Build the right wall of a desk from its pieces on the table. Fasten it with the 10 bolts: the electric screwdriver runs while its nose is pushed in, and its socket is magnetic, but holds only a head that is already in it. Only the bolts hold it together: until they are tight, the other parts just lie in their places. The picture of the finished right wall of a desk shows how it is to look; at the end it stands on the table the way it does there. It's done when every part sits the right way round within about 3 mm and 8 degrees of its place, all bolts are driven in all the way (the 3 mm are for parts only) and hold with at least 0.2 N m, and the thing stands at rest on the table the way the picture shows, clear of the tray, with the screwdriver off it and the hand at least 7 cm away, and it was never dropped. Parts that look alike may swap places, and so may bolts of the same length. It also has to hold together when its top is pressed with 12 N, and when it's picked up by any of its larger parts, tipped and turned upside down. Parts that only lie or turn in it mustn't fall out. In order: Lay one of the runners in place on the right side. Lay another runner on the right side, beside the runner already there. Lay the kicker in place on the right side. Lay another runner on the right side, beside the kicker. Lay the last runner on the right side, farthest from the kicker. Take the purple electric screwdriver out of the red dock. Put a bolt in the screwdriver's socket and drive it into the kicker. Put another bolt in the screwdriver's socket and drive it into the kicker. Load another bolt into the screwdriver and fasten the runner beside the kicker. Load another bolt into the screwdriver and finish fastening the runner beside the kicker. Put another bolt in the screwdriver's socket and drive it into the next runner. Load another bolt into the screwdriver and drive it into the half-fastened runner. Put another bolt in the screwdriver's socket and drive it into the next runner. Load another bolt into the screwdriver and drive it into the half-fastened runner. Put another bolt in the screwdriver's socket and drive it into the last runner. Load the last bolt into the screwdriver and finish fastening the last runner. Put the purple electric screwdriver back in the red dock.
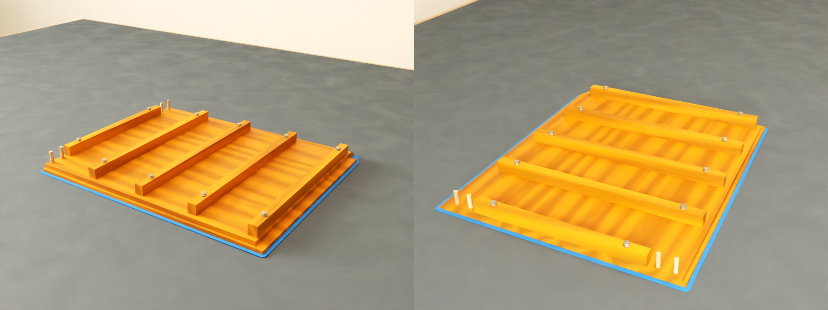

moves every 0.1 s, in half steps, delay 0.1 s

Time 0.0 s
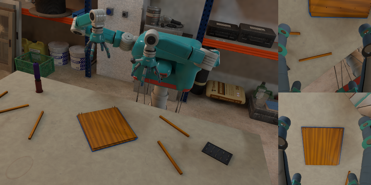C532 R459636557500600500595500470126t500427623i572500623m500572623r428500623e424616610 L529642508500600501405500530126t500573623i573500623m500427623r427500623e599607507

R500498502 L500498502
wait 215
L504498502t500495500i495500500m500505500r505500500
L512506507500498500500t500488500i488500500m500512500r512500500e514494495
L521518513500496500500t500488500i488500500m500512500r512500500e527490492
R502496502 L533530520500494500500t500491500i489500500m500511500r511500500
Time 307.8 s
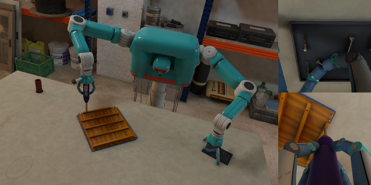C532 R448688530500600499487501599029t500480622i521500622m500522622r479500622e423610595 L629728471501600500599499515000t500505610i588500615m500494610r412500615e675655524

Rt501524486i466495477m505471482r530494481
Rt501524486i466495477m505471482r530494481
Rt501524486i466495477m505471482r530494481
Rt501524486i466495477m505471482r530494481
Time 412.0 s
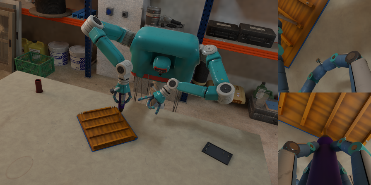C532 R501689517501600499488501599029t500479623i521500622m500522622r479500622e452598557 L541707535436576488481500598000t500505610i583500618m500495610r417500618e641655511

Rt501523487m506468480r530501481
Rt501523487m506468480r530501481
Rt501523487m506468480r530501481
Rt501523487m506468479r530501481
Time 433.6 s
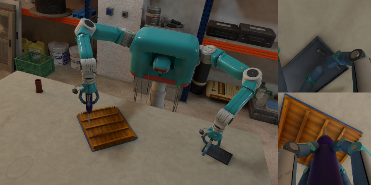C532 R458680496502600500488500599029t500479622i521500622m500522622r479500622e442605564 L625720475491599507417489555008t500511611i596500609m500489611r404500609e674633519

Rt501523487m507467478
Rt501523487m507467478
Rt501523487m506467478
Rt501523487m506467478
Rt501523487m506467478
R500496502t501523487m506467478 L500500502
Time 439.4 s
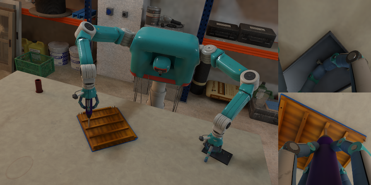C532 R458687495502600499488501599029t500479622i521500622m500522622r479500622e442609562 L630728471500600500416500555000t500506610i592500612m500495610r409500613e671636517

Rt501523487m506467479r530501481 Li498500501r505500503
Rt501523487m506467479r530501481
Rt501523487m506467479r530501481 Lr504500503
Rt501523487m506467479r530501481 L500500502r505500504
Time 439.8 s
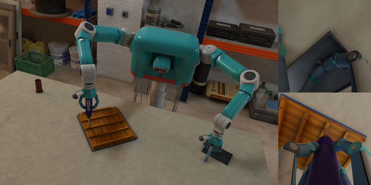C532 R458687495502600499488501599029t500479622i521500622m500522622r479500622e442609562 L630728471500600500416500555000t500506610i588500615m500495610r411500614e671636517

R500506502t501523487m506467479r530501481
Rt501523487m506467479r530501481 Lm500505497r503500502
R500506504t501523487m506467479r530501481 Lt500497498i500500501m500505496r502500501
Rt501523487m506467479r530501481 Lt500496497i499500501m500506495r503500502
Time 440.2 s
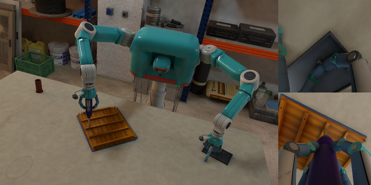C532 R458687495502600499488501599029t500479622i521500622m500522622r479500622e442609562 L630728471500600500416500555000t500506610i588500615m500495610r411500615e671636517

R500506504t501523487m506467479r530501481 Li497500502r506500504
Rt501523487m506467479r530501481
Rt501523487m506467479 Li496500503
Rt501523487m506467479 Li495500503
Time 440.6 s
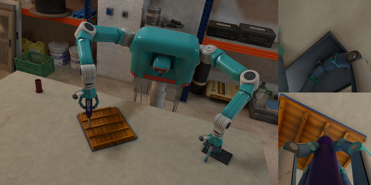C532 R458687495502600499488501599029t500479622i521500622m500522622r479500622e442609562 L630728471500600500416500555000t500506610i589500615m500495610r412500615e671636517

Rt501523487m506467479 Li496500503
Rt501523487m506467479
Rt501523487m506467479 Li495500503
Rt501523487m506467479 Li496500503
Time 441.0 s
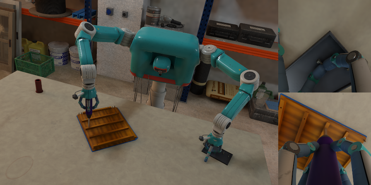C532 R458688495502600499488501599029t500479622i521500622m500522622r479500622e442609562 L630728471500600500416500555000t500506610i588500615m500495610r412500615e671636517

Rt501523487m506467479
Rt501523487m506467479 Li496500503
Rt501523487m506467479
Rt501523487m506467479
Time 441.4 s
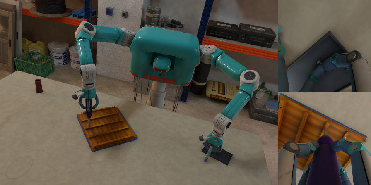C532 R458688495502600499488501599029t500479622i521500622m500522622r479500622e442609562 L630728471500600500416500555000t500506610i588500615m500495610r412500615e671636517

Rt501523487m506467479
Rt501523487m506467479
Rt501523487m506467479 L500498502
Rt501523487m506467479 L500490502
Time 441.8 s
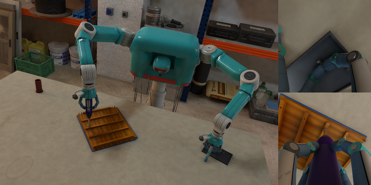C532 R458688495502600499488501599029t500479622i521500622m500522622r479500622e442609562 L629728471500600500416500555000t500506610i588500616m500495610r412500615e671636517

Rt501523487m506467479 L498478502i497500502m500506496
Rt501523487m506468479 L496462504r506500503
R500504504t501523487m506468479 L487450509500504502500r504500503
Rt501523487m506467479 L471442520498508506500r504500502
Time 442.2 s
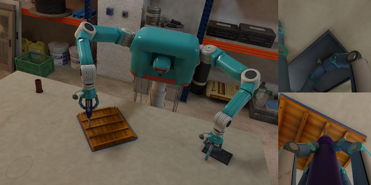C532 R458688495502600499488501599029t500479622i521500622m500522622r479500622e442609562 L629723472500600500416500555000t500506610i583500619m500495610r418500619e672632518

R500506502t501523487m506467479 L456440531497512510500
Rt501523487m506468479 L448438537497514512500r500500499
Rt501523487m506468479 L443440541497514514500r501500500
Rt501523487m506468479 L441446542495514514500r503500501
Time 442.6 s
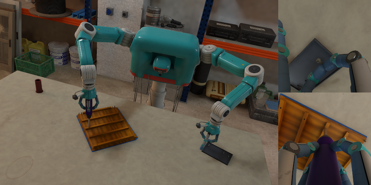C532 R458688495502600499488501599029t500479622i521500622m500522622r479500622e442609562 L619710479492600498422495562000t500506610i583500619m500495610r421500620e675625520

R500504504t501523487m506468479 L439454548495516514500r504500502
Rt501523487m506468479 L433460552495518514500e498482500
Rt501523487m506468479 L426468558493520516500
R500506504t501523487m506468479 L420474561493520518500
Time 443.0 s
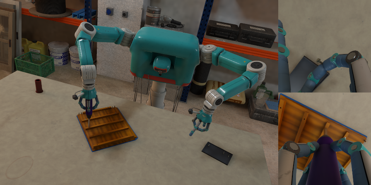C532 R458688495502600499488501599029t500479622i521500622m500522622r479500622e442609562 L604701489481598496431490572000t500506610i583500619m500495610r424500622e675622520

Rt501523487m506468479 L416476563491522519500
Rt501523487m506468479 L414478563491522519500
Rt501523487i467501478m506468479 L414482565491522519500e467506480
Rt501523487m506468479 L414484567489522519500
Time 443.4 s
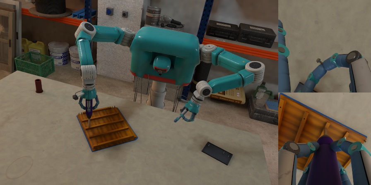C532 R458688495502600499487501599029t500479622i521500622m500522622r479500622e442609562 L586697502467594493445487583000t500506610i583500619m500495610r425500622e670623517

Rt501523487i466501478m506468479 L414486567487520519500
Rt501523487i466501477m506468479 L416492567485520519500
Rt501523487m506468479 L418498565485520517500
Rt501523487i466501478m506468479 L424506557487518515500
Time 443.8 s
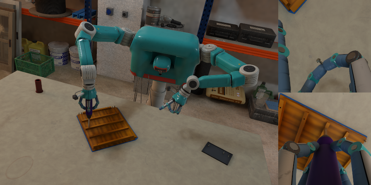C532 R458688495502600499488501599029t500479622i521500622m500522622r479500622e442609562 L566695517453588490461490592000t500506610i583500619m500495610r425500622e659630511

Rt501523487m506468479 L433512550489516515500e445546485
Rt501523487m506468479 L443518545489512513500
Rt501523487m506468479 L447526543489512511500
R500504502t501523487m506468479 L443536545489514513500
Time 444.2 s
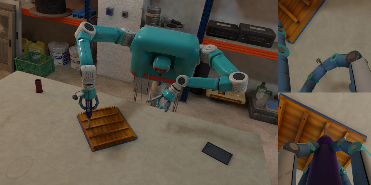C532 R458688495502600499488501599029t500479622i521500622m500522622r479500622e442609562 L552699527443581488472495596000t500506610i583500619m500495610r425500622e647641509

R500506502t501523487m506468479 L445538543489512511500
Rt501523487m506468479 L460526532492508507500
R498506504t501523487m506468480 L475514518494504506500
Rt501523487m506468480
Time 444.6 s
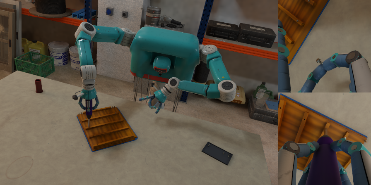C532 R458688495502600499488501599029t500479622i521500622m500522622r479500622e442609562 L542706535437576488480500598000t500506610i583500619m500495610r425500622e639653510

R500506504t501523487m506468480
Rt501523487m506468480
Rt501523487m506468480
Rt501523487m506468480
Rt501523487m506468480
Rt501523487m506468480
Rt501523487m506468480
Rt501523487m506468480
Rt501523487m506468480
